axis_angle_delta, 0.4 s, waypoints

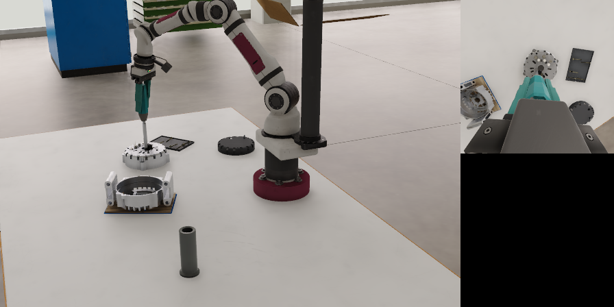R 327 -369 963, 9 -13 -99, -75 -66 2, 31. Camera 748 1583 1561, -32 -87 -36, -93 36 -2

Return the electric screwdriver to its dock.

position: 0.1 0.2 0.1; rotation: 0.47 -0.88 -0.01 1.3; gripper: 0.0
